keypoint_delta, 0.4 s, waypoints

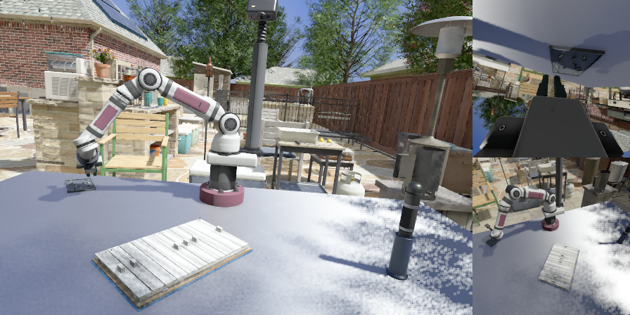R -529 336 1080, -30 62 73, -89 9 -44, 11. Camera 396, 2 21 98, 100 -7 0

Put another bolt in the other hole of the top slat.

R451543521499474516497469522
